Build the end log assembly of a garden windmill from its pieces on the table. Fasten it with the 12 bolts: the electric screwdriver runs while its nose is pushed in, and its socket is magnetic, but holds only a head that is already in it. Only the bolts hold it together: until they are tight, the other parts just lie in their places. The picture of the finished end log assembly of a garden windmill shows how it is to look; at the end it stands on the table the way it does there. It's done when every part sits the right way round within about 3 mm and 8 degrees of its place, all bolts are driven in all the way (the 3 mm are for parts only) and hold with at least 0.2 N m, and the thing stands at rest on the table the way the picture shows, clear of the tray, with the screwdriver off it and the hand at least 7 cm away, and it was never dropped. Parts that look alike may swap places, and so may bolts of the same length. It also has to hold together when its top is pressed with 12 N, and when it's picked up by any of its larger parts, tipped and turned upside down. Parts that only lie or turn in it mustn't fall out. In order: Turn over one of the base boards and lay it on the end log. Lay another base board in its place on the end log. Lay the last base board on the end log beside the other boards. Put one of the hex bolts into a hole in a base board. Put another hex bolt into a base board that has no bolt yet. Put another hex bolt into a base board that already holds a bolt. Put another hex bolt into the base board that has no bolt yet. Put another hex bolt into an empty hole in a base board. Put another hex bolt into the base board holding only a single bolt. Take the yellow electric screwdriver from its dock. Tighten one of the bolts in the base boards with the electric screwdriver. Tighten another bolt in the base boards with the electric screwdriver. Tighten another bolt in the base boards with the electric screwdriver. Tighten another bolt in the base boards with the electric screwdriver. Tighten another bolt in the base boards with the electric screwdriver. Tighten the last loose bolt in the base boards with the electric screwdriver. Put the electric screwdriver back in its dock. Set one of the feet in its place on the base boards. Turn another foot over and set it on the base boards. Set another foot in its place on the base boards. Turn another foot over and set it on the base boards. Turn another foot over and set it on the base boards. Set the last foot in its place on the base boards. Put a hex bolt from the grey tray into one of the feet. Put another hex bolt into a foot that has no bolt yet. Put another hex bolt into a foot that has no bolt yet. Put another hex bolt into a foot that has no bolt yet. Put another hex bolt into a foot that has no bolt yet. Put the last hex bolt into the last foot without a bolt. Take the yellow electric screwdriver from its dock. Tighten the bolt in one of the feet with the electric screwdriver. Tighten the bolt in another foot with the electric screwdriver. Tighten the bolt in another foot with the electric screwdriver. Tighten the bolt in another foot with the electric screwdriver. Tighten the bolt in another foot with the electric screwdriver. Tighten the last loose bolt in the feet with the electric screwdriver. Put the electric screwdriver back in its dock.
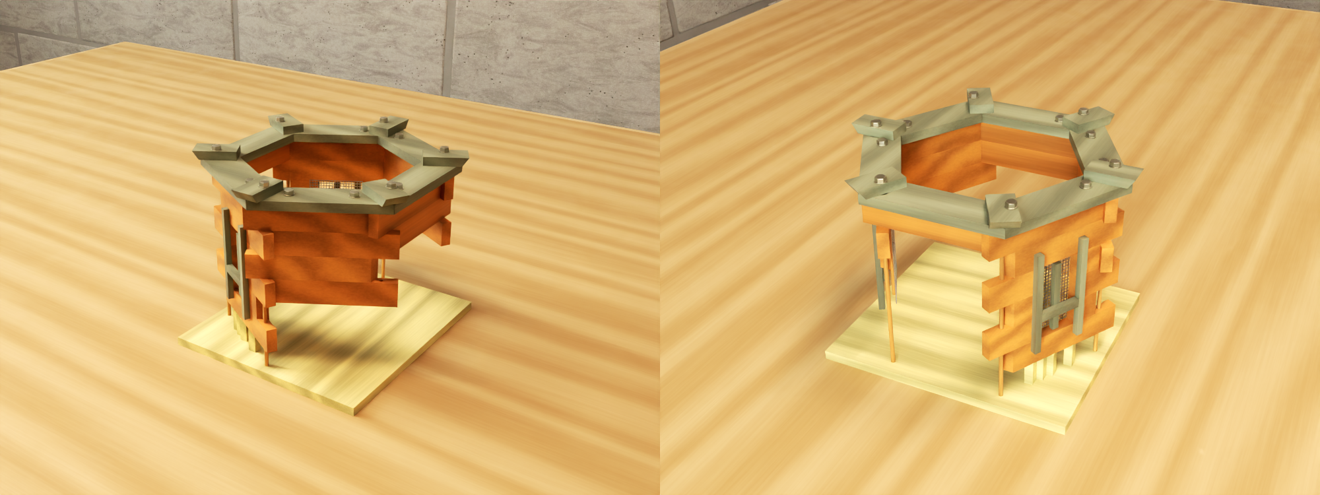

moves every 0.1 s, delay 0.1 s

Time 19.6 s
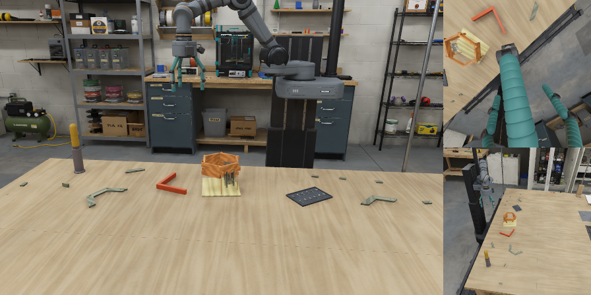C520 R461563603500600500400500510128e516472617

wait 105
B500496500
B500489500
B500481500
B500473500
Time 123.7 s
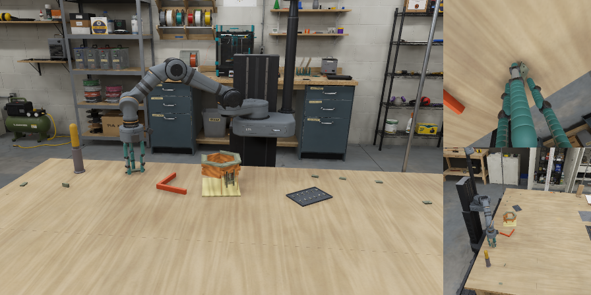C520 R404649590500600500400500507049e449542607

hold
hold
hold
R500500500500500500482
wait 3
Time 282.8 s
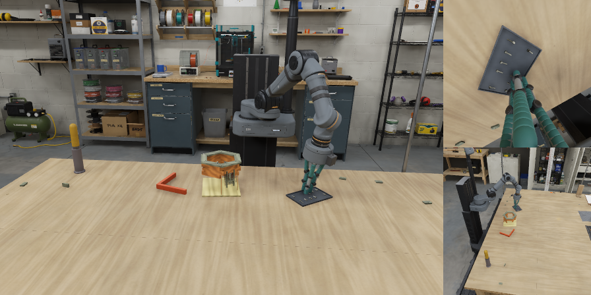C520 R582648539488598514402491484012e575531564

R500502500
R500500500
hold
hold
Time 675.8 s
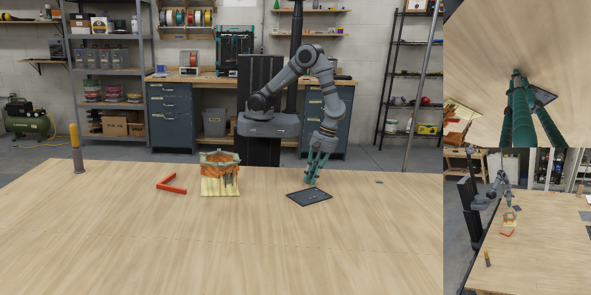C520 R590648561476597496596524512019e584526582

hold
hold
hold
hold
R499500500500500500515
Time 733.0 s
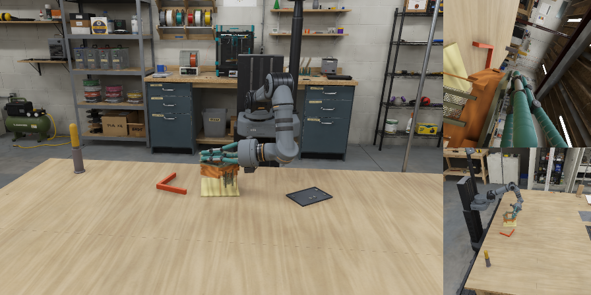C520 R484614540405517527468449420009e550550547

R500501500
R500501500
R500501499
hold
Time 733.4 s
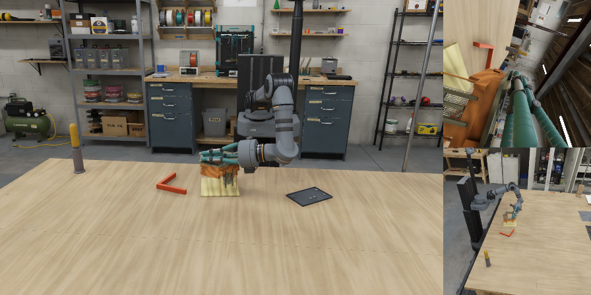C520 R484615540405517527468449420009e550550547

hold
hold
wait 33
R500499500500500500514
R500499500500500500505
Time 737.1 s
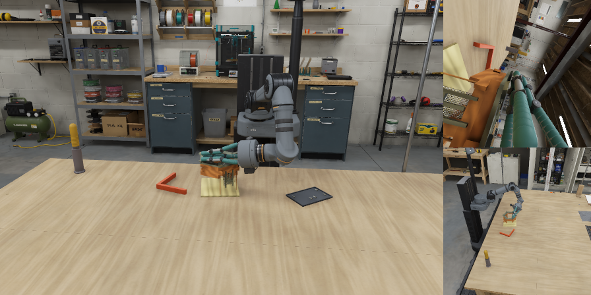C520 R484615540405517527468450420009e550550547

hold
hold
hold
R500499500
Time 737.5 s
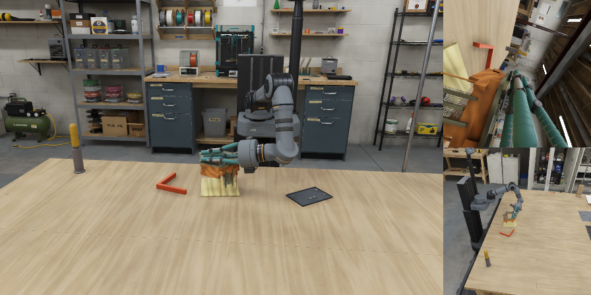C520 R484614540405517527468449420014e550550547

R501497500
R502496500
R503494500500500499500
R504492500499500497500
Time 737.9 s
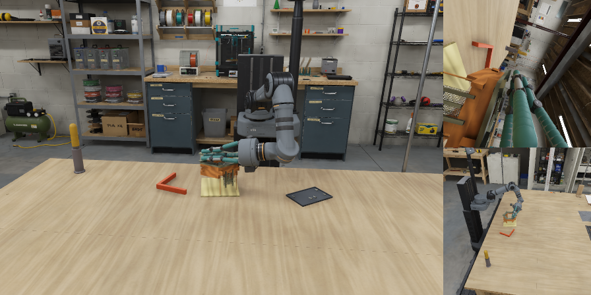C520 R485613540405517527468450420014e550549547

R504488500498500494500
R503485500497500490500
R501483500496500487500
R500482500496500484500
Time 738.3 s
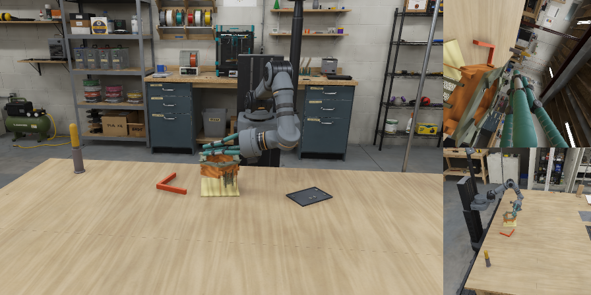C520 R486608539408529526463451421014e550540552

R509486500501498483500
R525493500509494484500
R540500499515490484500
R547504500519486481500
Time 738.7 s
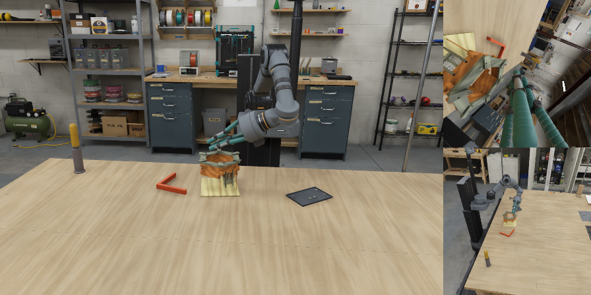C520 R494603539416549523457466416014e548526563

R549505501520484480500
R551505501519482480500
R553507499518481480500
R554510499517480480500
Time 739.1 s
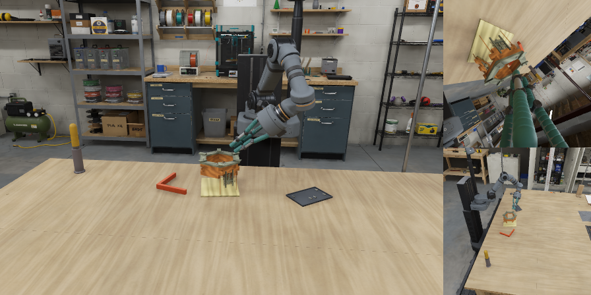C520 R516605539428567519477502403014e555521570

R552514499516479481500
R550519499515478481500
R548522500513477481500
R546524501511477482500
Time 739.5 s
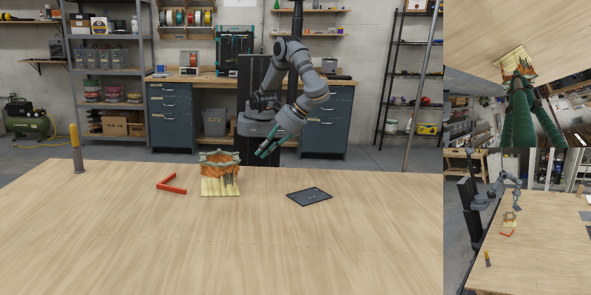C520 R538612539444581515513527405014e561519573

R546524502510477483500
R547524503509476483500
R548524503508475483500
R547524503506475483500
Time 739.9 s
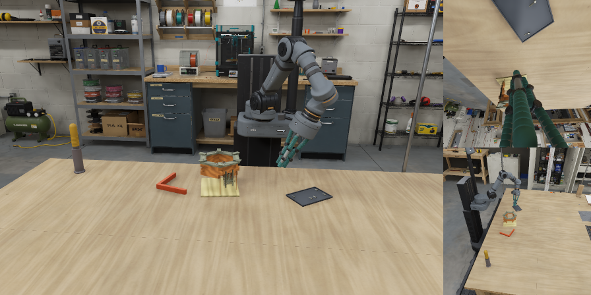C520 R559622539461591510553531421014e565520574

R547524503505474483500
R548523504504474484500
R548522504502474485500
R548521504501474485500
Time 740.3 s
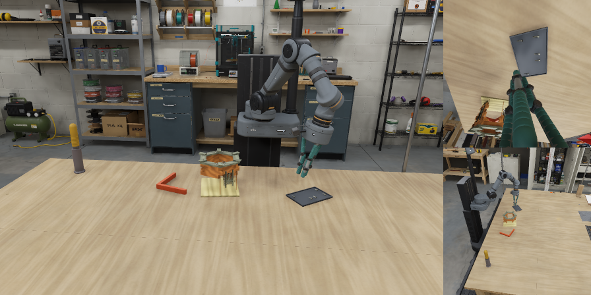C520 R579632540480598505585520451014e570521575

R543519504500476486500
R535516503499480488500
R526514503499485491500
R516513503499491495500
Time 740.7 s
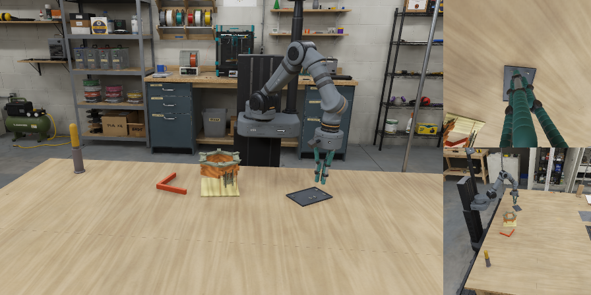C520 R597639542496600500598504482014e574523575

R508509502500496497500
R503504501
hold
hold
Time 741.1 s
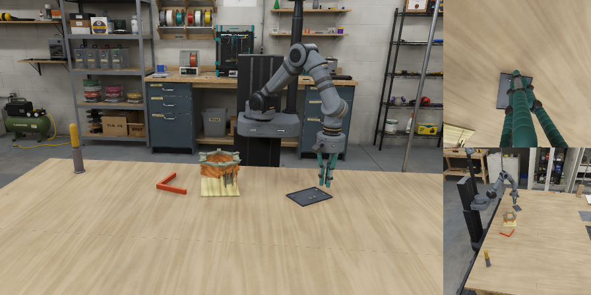C520 R600642542500600500599500488014e576525574

hold
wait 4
R499501500
R498504501
R498505501
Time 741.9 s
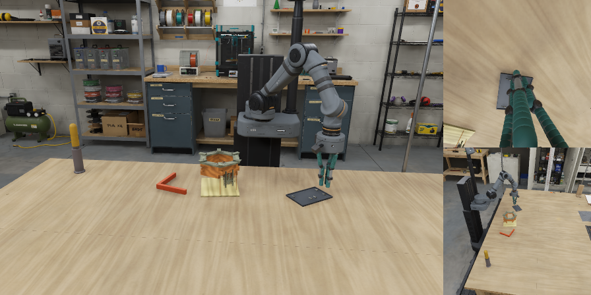C520 R600643542500600500599500487014e576525574

R498505501
R497504501
R497504501500499500500
R497503501
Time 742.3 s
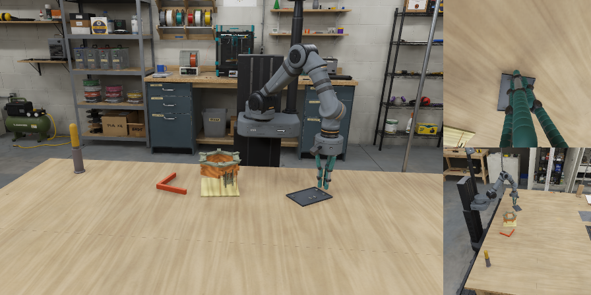C520 R599645543500600500599500488014e576526573

R498503501
R499503500
R500503500
R500502499
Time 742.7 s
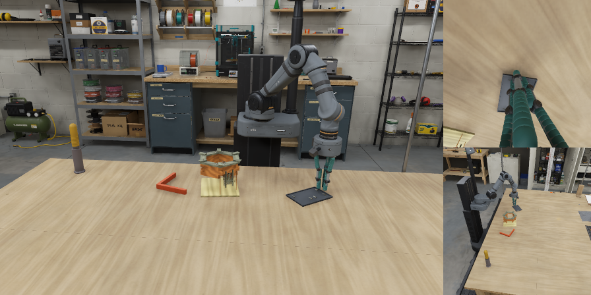C520 R598646543500600500599500488014e576526572

R500502499
hold
R500501500
R500502500
hold
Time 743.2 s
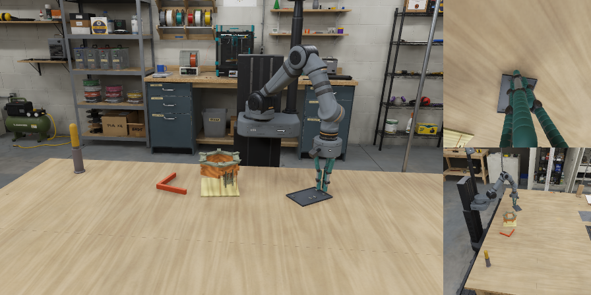C520 R598647543500600500599500488014e576527572

R500500500
hold
hold
hold
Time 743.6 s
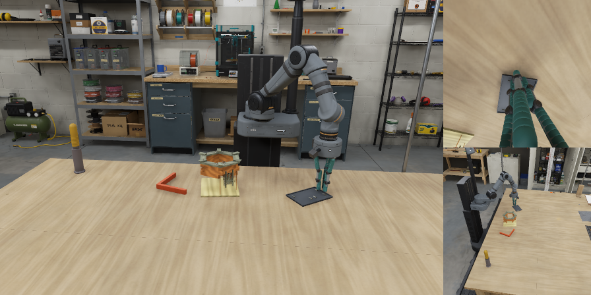C520 R598647543500600500599500488014e576527572

hold
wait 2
R500501500
R500501500500501500500
R497502498500506500500
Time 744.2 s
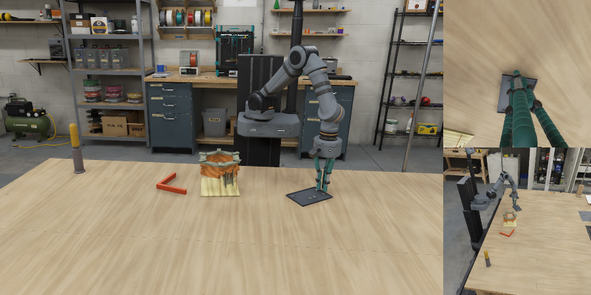C520 R598647543500600500599500488014e576527572

R494502497500510500500
R493502496500511500500
R494502496500512500500
R494502496500512500500
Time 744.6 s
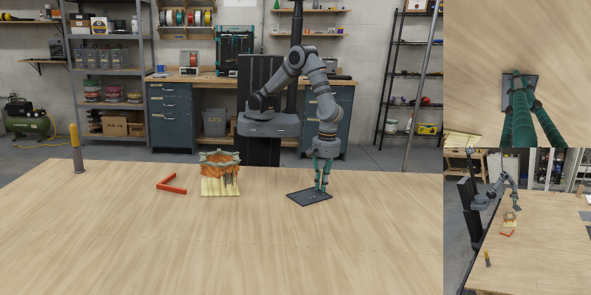C520 R596647542500600500597500477014e575527571

R493502496500512500500
R493501496500512500500
R494501496500511500500
R497500497
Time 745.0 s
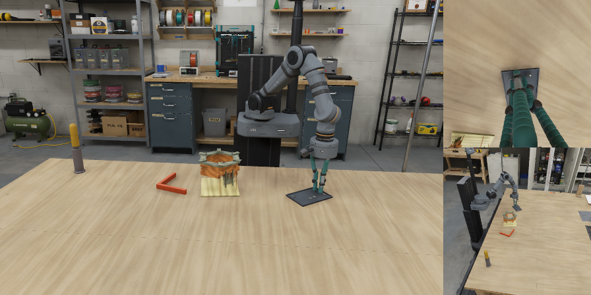C520 R594647540500600500591500460014e573527570

R499498499500502500500
R500495500
R501493500
R505493501
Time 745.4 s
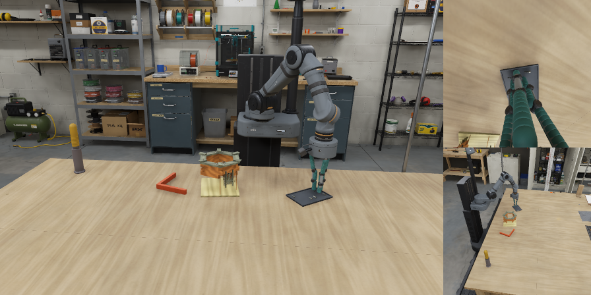C520 R593646540500600500589500454014e572526571

R509494503
R509495503
R507497502
R504499501
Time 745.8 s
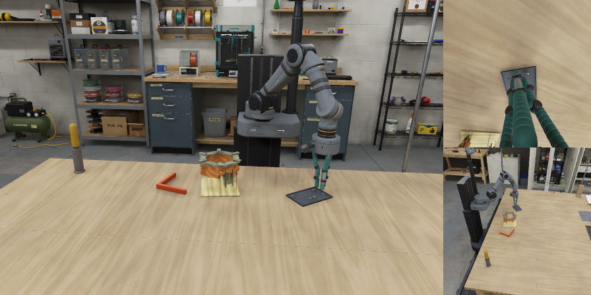C520 R596643541500600500589500454014e574525572

hold
hold
hold
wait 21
R498501500500498500500
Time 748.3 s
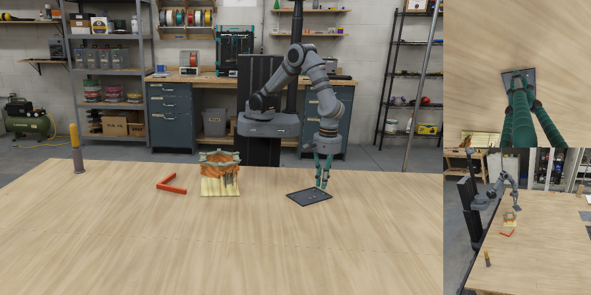C520 R597643541500600500589500454014e574525573

R494503500500494499500
R491504500500491499500
R490504500500490500500
R491504499500490500500
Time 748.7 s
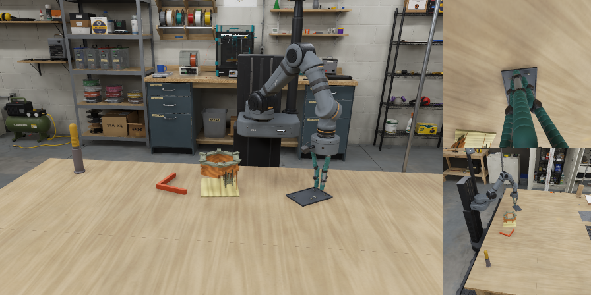C520 R595644541501600500592499462014e572525572

R493504499500492500500
R495504500500495500500
R497504500
R499504500500499500500
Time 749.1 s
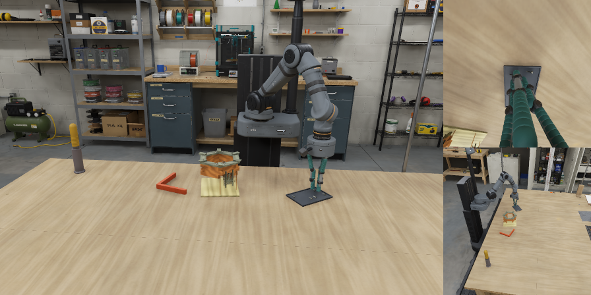C520 R591646540501600500596499473014e571526571

hold
hold
hold
hold
hold
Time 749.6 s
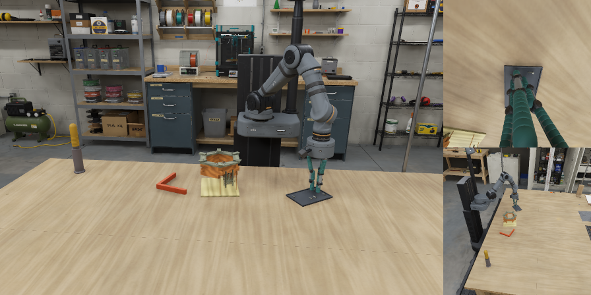C520 R591647540501600500596499474014e571526571

R501501500
R501502500500500501500
R500502500
R500502500
R499503500
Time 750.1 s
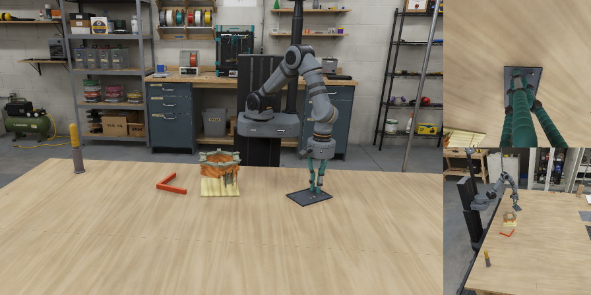C520 R591648540500600500597500474014e572527570

R500503500
R500502500
R500502500
hold
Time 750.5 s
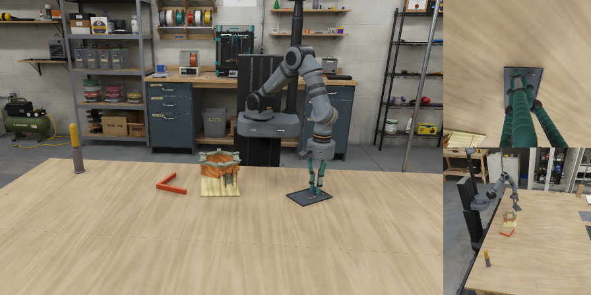C520 R591649540500600500596500474014e572527570

R500500500
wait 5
R500500500500500500495
hold
hold
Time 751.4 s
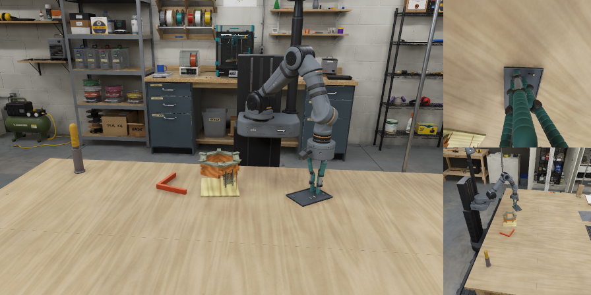C520 R591649541500600500596500474011e572527570

R500500500500500500497
hold
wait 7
R500499500500500500495
R500498500
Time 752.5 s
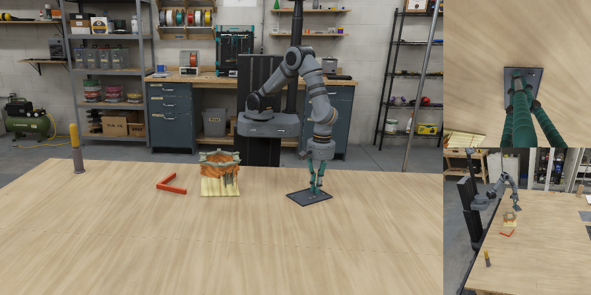C520 R591649541500600500596500474009e572527570

R500497500
R500495499
R493490500501505502500
R481485503502513506500
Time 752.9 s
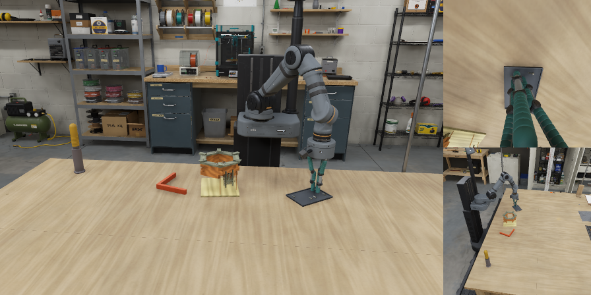C520 R591647540500600500596500474009e571527570

R470480506503520511500
R463478508503525514500
R459476509502528516500
R457475509501528518500
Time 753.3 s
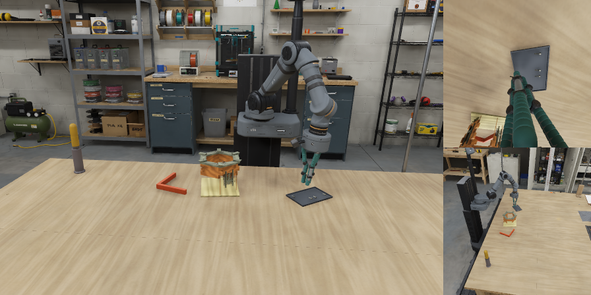C520 R580639543488599505585513449009e568523573

R457474510500528519500
R458474511499527519500
R459473511497526520500
R459472511496526521500
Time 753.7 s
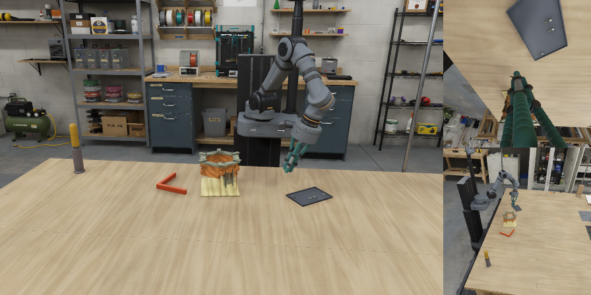C520 R562628547468593515551531420009e565519575

R461471511494526521500
R461472511493525522500
R461474512492523522500
R460475513491522523500
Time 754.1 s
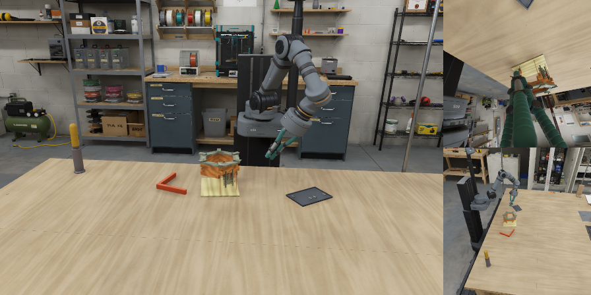C520 R544616552449583524507532405009e563518576

R459479514489521524500
R459485513488521524500
R458490513487519524500
R458492514486517524500
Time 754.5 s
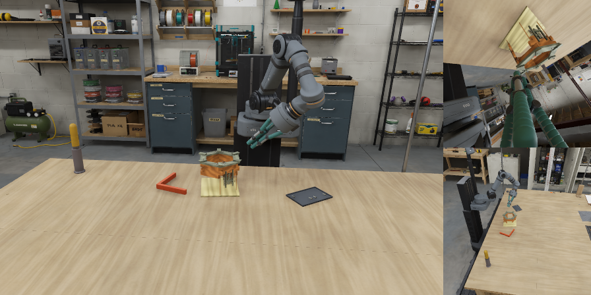C520 R527607558433567531468512406009e560518575

R459493514486516524500
R460494514485514524500
R464496513486512522500
R470497513487509519500
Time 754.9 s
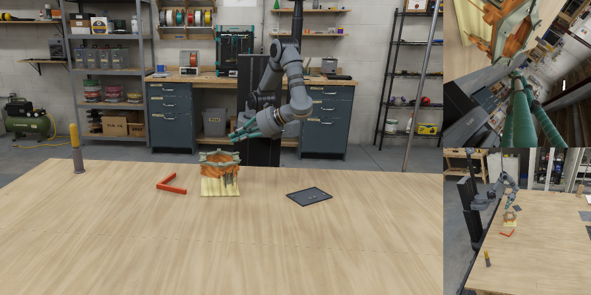C520 R509604565421548538447478418009e557521570

R478497510490506515500
R485498506493504510500
R491499503496503506500
R496499501498501503500
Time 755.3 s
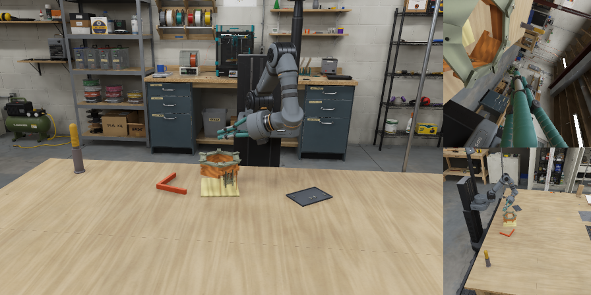C520 R499603569415535540447453429009e554525566

hold
hold
hold
hold
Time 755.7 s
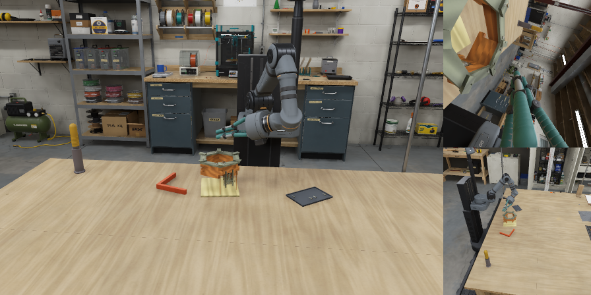C520 R498602569415533541448451430009e554525565

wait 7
R500501500
R500505500501500502500
R500509500503500505500
R501512498504500507500
R501512498504500508500
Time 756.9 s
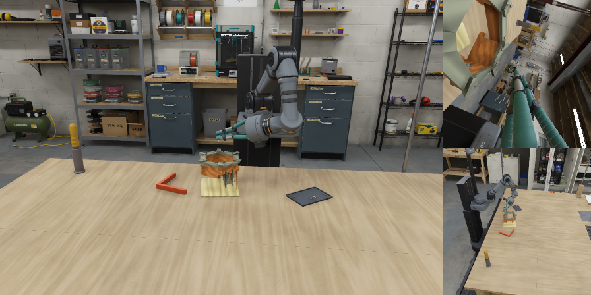C520 R498605570414529541449451429009e555529561

R500512499503499507500
R500512501502499505500
R500510501
R500507500500500500500
